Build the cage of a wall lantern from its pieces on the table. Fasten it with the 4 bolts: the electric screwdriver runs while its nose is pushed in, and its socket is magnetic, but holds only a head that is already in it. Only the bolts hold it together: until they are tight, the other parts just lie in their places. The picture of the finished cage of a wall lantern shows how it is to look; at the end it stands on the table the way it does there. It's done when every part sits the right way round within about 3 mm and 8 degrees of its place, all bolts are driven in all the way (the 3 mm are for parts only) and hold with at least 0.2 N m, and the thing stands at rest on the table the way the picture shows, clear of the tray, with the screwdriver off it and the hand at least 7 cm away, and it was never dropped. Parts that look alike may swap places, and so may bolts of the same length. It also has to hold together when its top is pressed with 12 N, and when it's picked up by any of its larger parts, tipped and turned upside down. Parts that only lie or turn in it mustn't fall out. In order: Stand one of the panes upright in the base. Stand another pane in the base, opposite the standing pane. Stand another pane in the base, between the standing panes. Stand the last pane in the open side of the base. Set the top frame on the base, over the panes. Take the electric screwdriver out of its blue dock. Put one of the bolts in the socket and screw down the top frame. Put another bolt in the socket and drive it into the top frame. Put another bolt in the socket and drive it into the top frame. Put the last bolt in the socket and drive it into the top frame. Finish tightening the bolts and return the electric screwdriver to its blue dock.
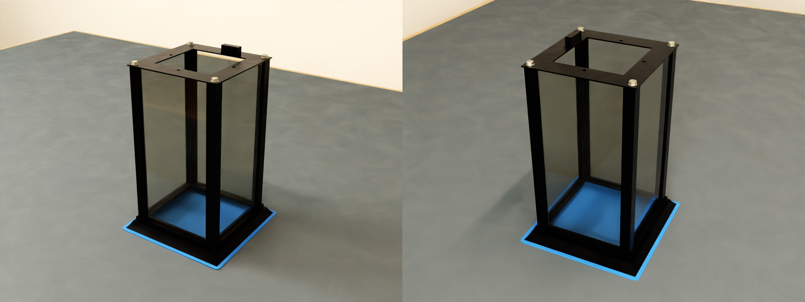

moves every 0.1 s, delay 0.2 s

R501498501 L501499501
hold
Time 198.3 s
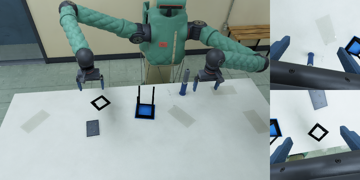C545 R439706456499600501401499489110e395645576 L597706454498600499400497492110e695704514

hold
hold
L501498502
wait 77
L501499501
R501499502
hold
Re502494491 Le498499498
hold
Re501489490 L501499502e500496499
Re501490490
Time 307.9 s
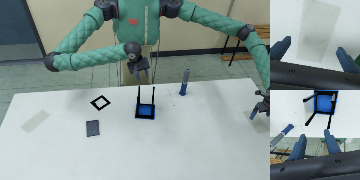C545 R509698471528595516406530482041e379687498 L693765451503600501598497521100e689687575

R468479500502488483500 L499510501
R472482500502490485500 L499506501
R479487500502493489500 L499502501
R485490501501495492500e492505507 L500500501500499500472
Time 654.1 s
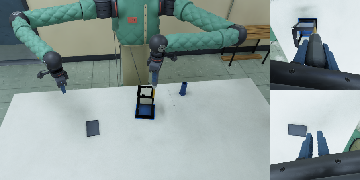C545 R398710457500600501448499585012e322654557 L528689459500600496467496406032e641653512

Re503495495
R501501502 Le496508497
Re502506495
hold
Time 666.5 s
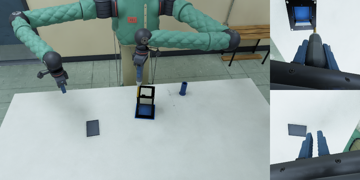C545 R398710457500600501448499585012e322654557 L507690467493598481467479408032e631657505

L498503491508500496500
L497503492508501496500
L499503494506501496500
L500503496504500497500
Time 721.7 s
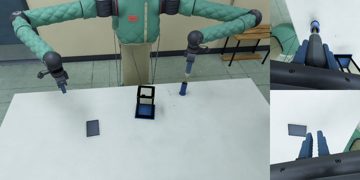C545 R398710457500600501448499585012e322654557 L588717512501600497467498406032e693663579

L500527502
L500520502
L500512501
L500507501
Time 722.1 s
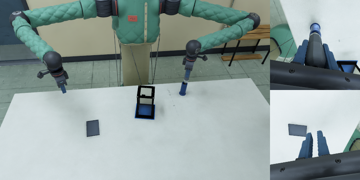C545 R398710457500600501448499585012e322654557 L588730512501600497467498406032e693669579

L500508501
L500509501
hold
L501509501
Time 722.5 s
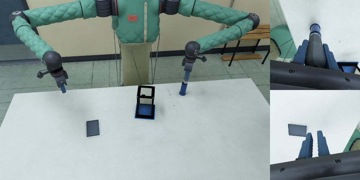C545 R397710457500600501448499585012e322654557 L588732512502600497467498406032e692670579

hold
hold
hold
hold
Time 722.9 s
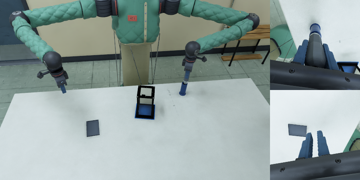C545 R398710457500600501448499585012e322654557 L588732512502600497467498406032e692670579

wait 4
L500510501500500501520
hold
hold
hold
L501494502
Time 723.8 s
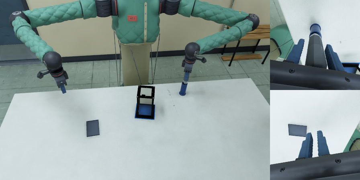C545 R398710456500600501448499585012e322654557 L588735512502600498467498406052e692671579

L501489502
L500479501499500500504
L500469500
L500461501500500500507
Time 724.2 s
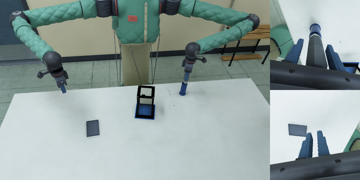C545 R398709457500600501448499585012e321654557 L588733512501600497467498406052e693671579

L501458502
L501465501
L500475500
L500486501
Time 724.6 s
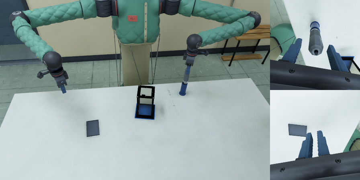C545 R398710456500600501448499585012e322654557 L588718512501600497467497406059e693666579

L501494501
L501498501
hold
hold
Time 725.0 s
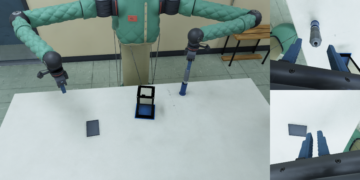C545 R398710456500600501448499585012e322654557 L588711512501600497467497406059e693664579

hold
hold
hold
hold
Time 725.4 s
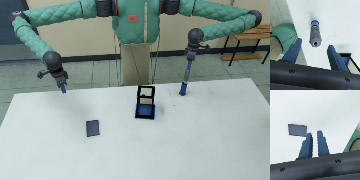C545 R398710457500600501448499585012e322654557 L588711512501600497467498406059e693664578

hold
hold
hold
hold
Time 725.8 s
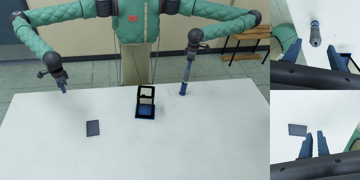C545 R398710457500600501448499585012e322654557 L588711512501600497467498406059e693664578

done
